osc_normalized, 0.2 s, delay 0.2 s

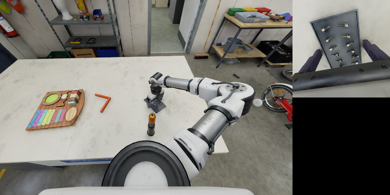R 706 -64 14, 0 -1 -100, 60 -80 1, 108. Base. Head 0 52. Camera 245 0 661, 62 0 -79, 0 -100 0

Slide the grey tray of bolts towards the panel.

[0.000, 0.000, 0.000, 0.000, 0.000, 0.000, -0.71, 0.000, 0.000, 0.000, 0.000, 0.000]
